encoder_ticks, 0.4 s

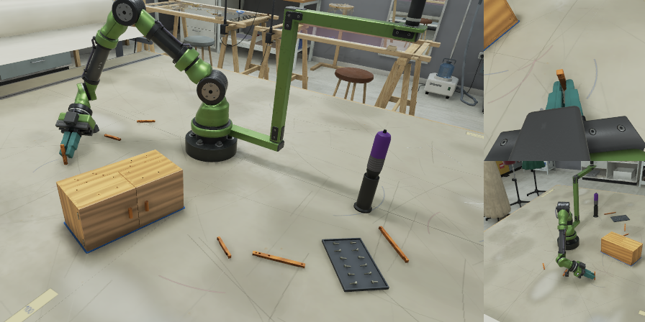R joints 63 45 -4 108 50 75 -170, 324 -291 791, 73 37 -57, 46 -89 0, 8. Camera 879 607 1348, -75 -42 -51, -52 85 6
2761,2557,2000,3272,2622,2899,115,8

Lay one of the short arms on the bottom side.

2639,2453,1915,3326,2612,2863,206,6
